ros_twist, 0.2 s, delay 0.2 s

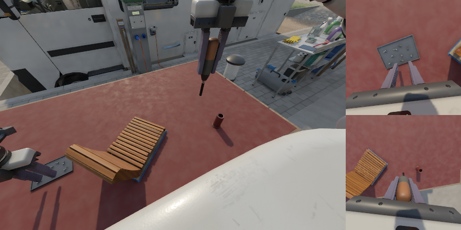R 424 -288 352, -1 0 -100, -30 -95 0, 34. L 450 372 49, 0 1 -100, -9 -100 -1, 37. Base. Head -25 50. Camera 140 -33 550, 58 -27 -77, -42 -91 0

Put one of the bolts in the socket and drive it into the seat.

right_twist: {linear: {x: 0.000, y: 0.000, z: 0.000}, angular: {x: 0.00, y: 0.00, z: 0.00}}
right_gripper: {position: 0.000}
left_twist: {linear: {x: 0.042, y: 0.028, z: 0.003}, angular: {x: 0.05, y: 0.04, z: -1.28}}
left_gripper: {position: 0.012}
cmd_vel: {linear: {x: 0.000, y: 0.000}, angular: {z: 0.00}}
head: {pan: 0.00, tilt: 0.00}
